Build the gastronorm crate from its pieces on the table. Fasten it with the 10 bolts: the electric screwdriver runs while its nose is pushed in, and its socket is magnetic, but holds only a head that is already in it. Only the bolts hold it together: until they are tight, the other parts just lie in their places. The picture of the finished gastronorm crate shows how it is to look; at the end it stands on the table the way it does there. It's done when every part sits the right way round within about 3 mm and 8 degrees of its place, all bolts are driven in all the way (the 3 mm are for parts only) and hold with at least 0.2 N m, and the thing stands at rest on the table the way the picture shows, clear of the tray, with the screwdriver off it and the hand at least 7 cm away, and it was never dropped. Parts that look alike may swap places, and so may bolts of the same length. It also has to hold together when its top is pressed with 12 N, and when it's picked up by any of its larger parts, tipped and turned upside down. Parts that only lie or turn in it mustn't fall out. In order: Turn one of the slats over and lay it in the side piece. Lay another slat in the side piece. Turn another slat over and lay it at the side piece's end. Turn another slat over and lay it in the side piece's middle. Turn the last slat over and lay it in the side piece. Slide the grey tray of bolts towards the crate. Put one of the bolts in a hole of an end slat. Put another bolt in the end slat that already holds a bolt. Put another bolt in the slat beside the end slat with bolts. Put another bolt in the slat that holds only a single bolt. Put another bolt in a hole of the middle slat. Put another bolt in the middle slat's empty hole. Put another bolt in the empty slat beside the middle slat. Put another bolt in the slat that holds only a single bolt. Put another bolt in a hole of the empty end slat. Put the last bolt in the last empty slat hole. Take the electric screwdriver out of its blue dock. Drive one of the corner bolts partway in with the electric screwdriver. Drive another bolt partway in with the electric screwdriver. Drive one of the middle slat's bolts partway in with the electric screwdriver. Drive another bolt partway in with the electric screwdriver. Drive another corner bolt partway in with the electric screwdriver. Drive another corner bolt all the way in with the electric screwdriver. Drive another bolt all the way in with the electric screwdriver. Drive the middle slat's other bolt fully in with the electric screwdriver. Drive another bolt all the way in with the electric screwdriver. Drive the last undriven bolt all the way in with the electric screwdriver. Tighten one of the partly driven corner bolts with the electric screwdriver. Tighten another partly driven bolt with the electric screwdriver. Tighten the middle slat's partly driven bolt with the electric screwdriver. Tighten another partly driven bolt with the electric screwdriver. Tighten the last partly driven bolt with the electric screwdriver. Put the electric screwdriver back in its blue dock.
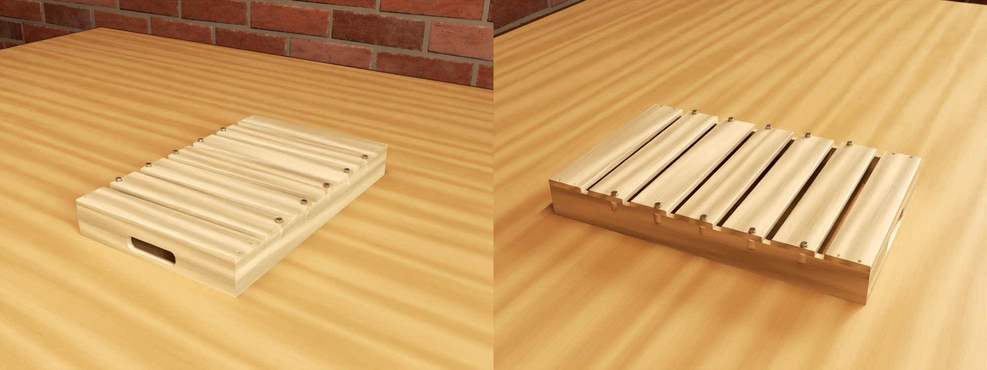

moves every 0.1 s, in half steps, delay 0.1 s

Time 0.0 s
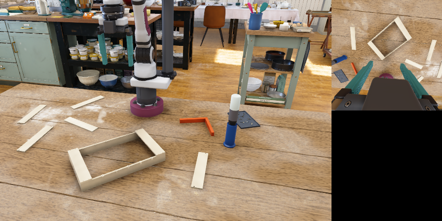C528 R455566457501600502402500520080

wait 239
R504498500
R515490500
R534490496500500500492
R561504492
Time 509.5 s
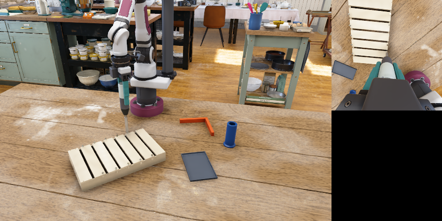C528 R458609472501600501447500585035

hold
hold
hold
hold
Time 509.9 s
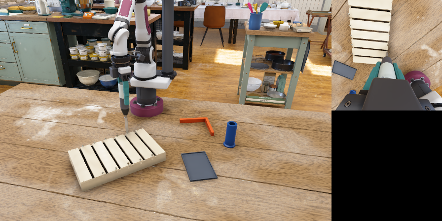C528 R458609472501600501447500585035

hold
R498500499
hold
hold
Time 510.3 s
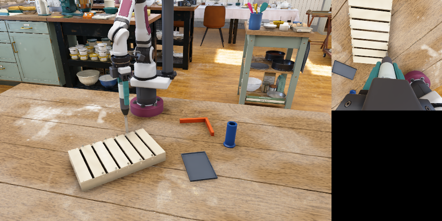C528 R458609472502600501447500585035

R499502502
hold
R498502499
hold
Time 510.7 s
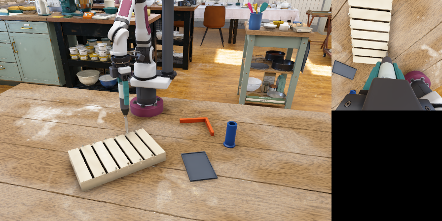C528 R458609472502600501447500585035

R499500497
R501500496
hold
R503500499
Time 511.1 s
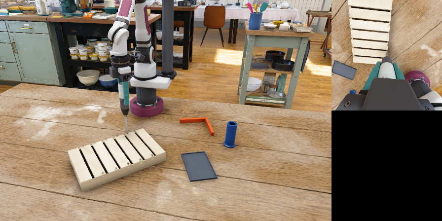C528 R458609472501600502447499585035

R502500501
R502502501
R500504500
R498506499
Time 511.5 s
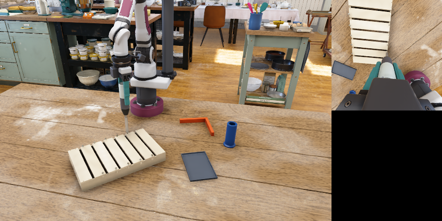C528 R458609472501600501447499585035

R498508499
R500508500
R500508500
hold
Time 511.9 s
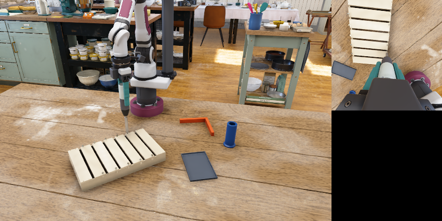C528 R458609472501600501447499585035

hold
hold
hold
hold
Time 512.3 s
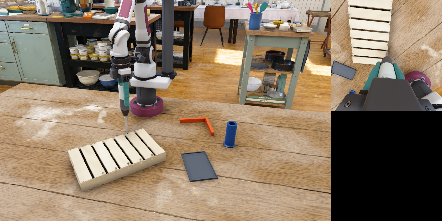C528 R458610472501600502447499585035

hold
hold
hold
R500502500
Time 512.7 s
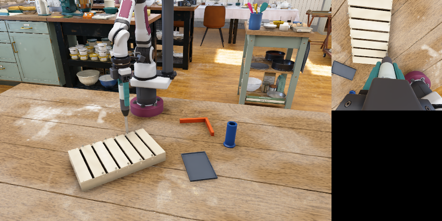C528 R458610472501600501447499585035

R500498500
R500496500
hold
hold
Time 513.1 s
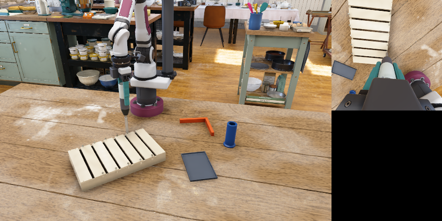C528 R458609472501600501447499585035

hold
hold
hold
hold
hold
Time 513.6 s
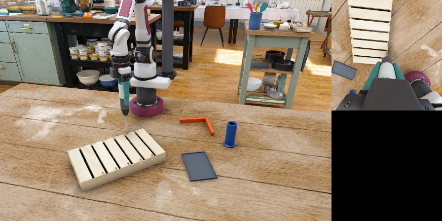C528 R458609472501600501447499585035

R500502500
R500504500
R500508500
R500508500
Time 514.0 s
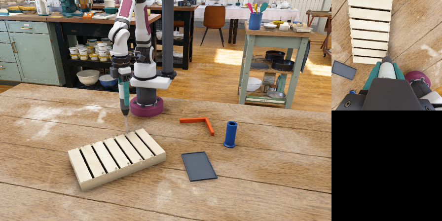C528 R458609472501600501447500585035

R500508500
hold
hold
hold
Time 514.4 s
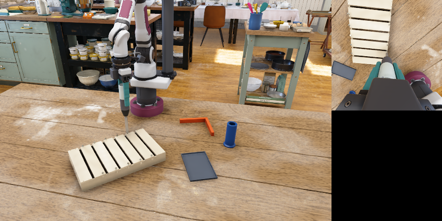C528 R458610472501600501447499585035

hold
hold
hold
hold
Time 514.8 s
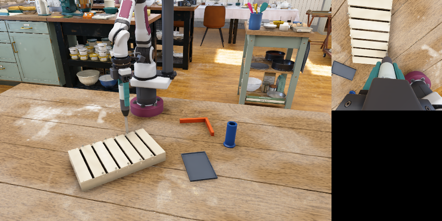C528 R458610472501600501447499585035

R498504499
hold
R499500497
R498494499
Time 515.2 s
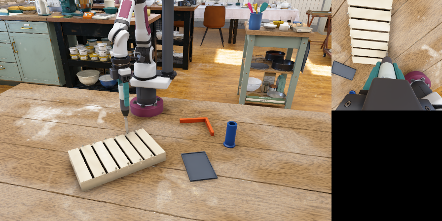C528 R458610472501600501447499585035

R498494499
hold
hold
hold
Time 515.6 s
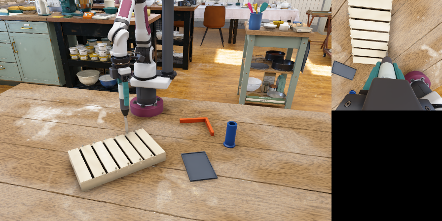C528 R458609472501600501447499585035

hold
hold
hold
hold
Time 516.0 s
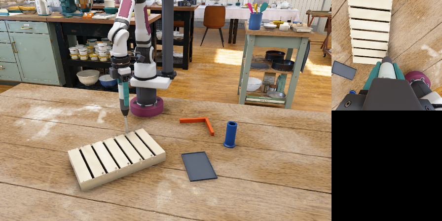C528 R458609472501600501447499585035

R500500500
hold
R500502500
hold
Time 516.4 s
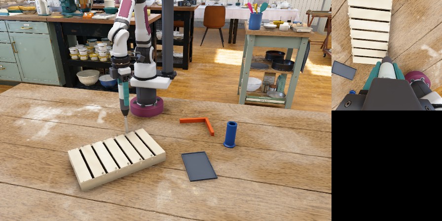C528 R458609472501600501447499585035

hold
hold
hold
hold
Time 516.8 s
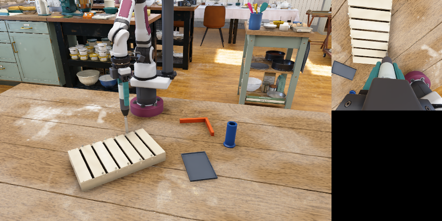C528 R458609472501600501447499585035

hold
hold
hold
hold
hold
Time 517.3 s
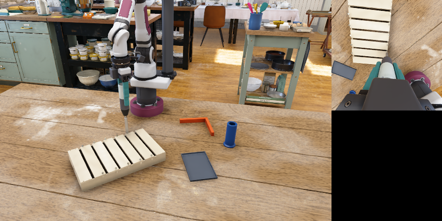C528 R458609472501600501447499585035

hold
hold
hold
hold
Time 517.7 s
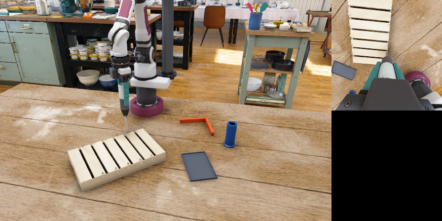C528 R458609472501600501447499585035

hold
hold
hold
hold
hold
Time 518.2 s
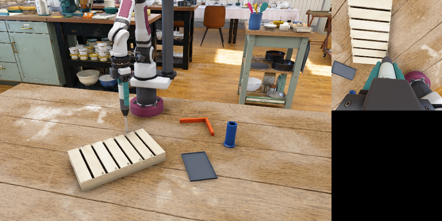C528 R458609472501600501447499585035

hold
hold
hold
hold
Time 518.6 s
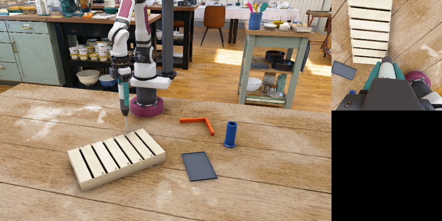C528 R458609472501600501447499585035

hold
hold
hold
hold
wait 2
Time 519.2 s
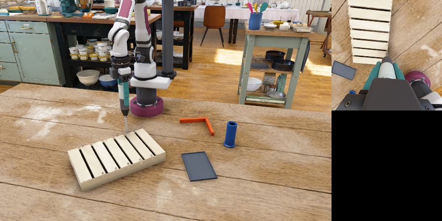C528 R458609472501600501447499585035

hold
hold
hold
R500500500
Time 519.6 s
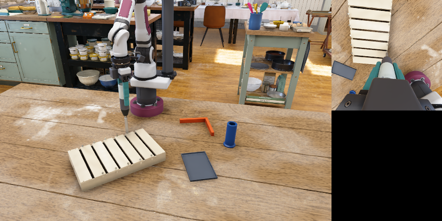C528 R458609472501600501447499585035

hold
R496500499500500500500
R491498494501500496500
R484500492506500491500
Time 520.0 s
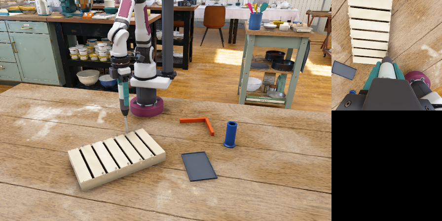C528 R458609472502600502447500585035

R479500487507500488500
R477504487508500486500
R475502486510500487500
R475504486510500485500
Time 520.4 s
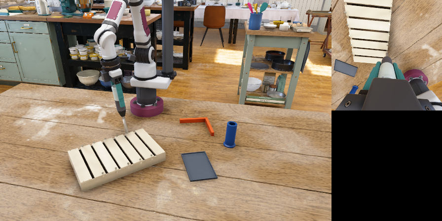C528 R454609470513599508447500585035

R477504487508500484500
R477506487508500484500
R478508485508500484500
R480508486508502484500
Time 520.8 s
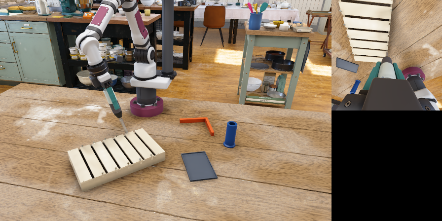C528 R449609467526595517447500585035

R482508486508502486500
R483504489505500487500
R488500491504500491500
R495490496
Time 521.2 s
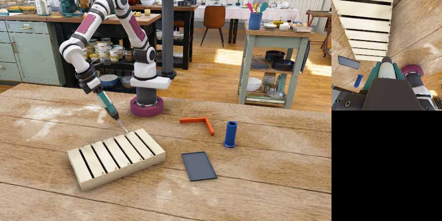C528 R446610465537590523447500585035

R504476501494500510500
R509468506483500526500
R513470505476500540500
R513478505474500544500
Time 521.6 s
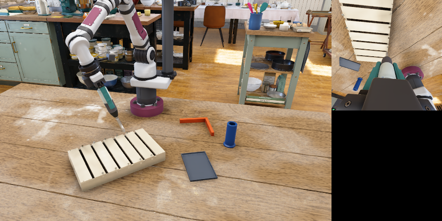C528 R447607465525595515447501585035

R514488508478500539500
R512498507485500526500
R507504505493500512500
R501506503
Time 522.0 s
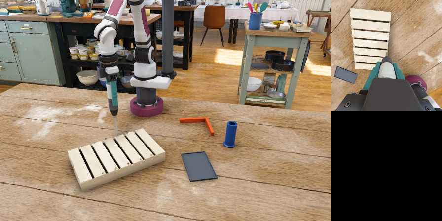C528 R449606466500600502447499585035

hold
hold
hold
hold
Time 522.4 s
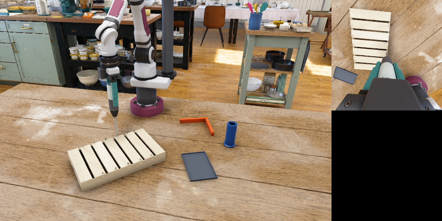C528 R449607467501600501447499585035

hold
hold
hold
hold
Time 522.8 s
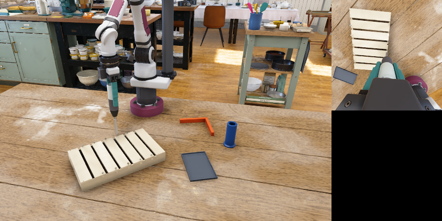C528 R449607466501600502447499585035

hold
hold
hold
hold
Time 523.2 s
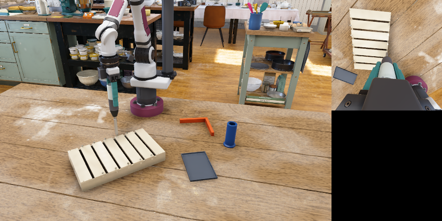C528 R449607466501600502447499585035

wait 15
R498500499
R498504499
R498504499
R502504501
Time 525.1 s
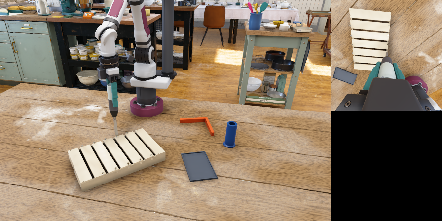C528 R448608466501600501447499585035

R504502501
R503500503
R499500504500500500500
R496500505
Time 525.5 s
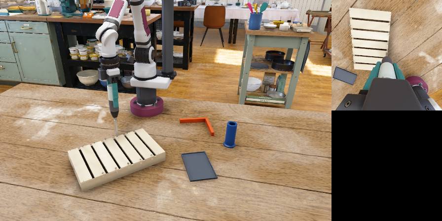C528 R449608467500600501447499585035

R495500502
R496498499
R497498497
R500498496
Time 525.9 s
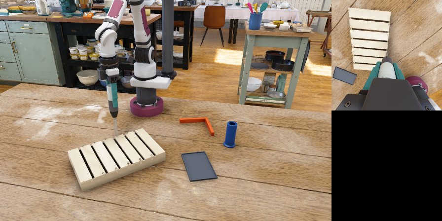C528 R448608467501600501447499585035

R501498496
R503498497
R507498498
R504500500
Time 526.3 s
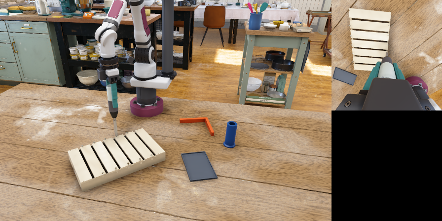C528 R448608466501600501447499585035

R499500502
R497500503
hold
hold
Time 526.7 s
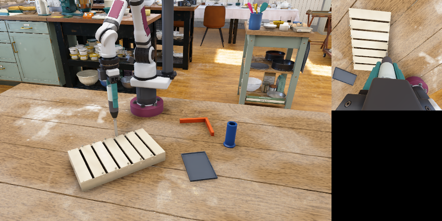C528 R448609466500600501447499585035

hold
hold
hold
hold
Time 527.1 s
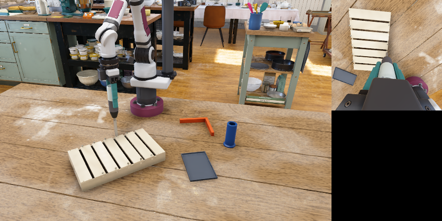C528 R448609466500600501447499585035

hold
R500500500
R498504499
R498506499
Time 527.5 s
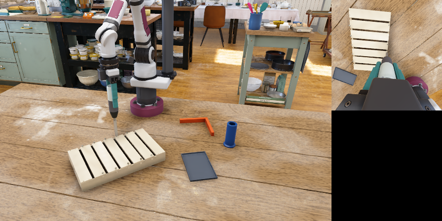C528 R448609466500600501447499585035

R499508502
R499508502
hold
R500506500
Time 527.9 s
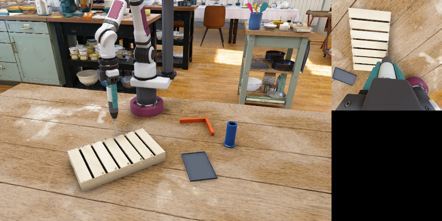C528 R448609467501600501447500585035

hold
hold
hold
hold
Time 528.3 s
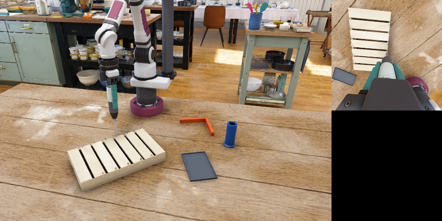C528 R448609466501600501447499585035

hold
R498504499
hold
R500502500
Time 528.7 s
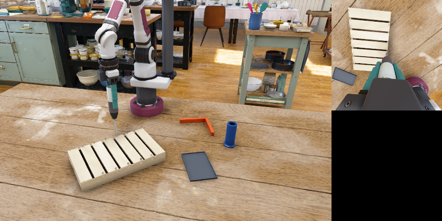C528 R448609466501600501447499585035

R500498500
R500496500
hold
hold
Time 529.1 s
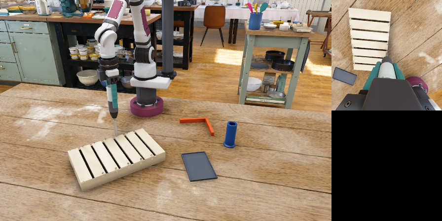C528 R448609466501600501447499585035

hold
hold
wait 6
R498498499
R493498497501500496500
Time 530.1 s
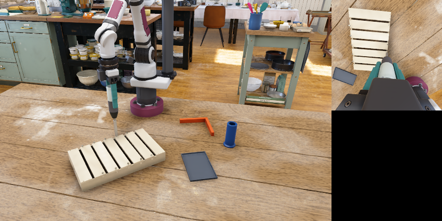C528 R448609466501600501447499585035

R488498493503500493500
R483500489506500490500
R477500487508500486500
R475502486508500484500
